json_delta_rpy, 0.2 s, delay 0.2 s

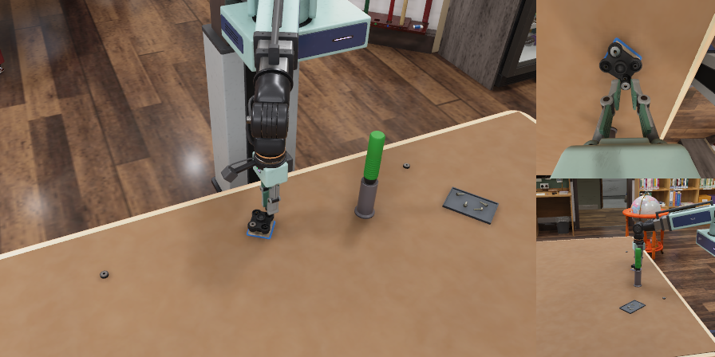R 490 -228 61, 0 0 -100, -100 -2 0, 17. Base. Camera 1267 -573 879, -69 30 -66, 40 92 0

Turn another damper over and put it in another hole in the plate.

{"arm": {"position": {"x": 0.4, "y": 0.9, "z": -5.8}, "grip": 0.12}}
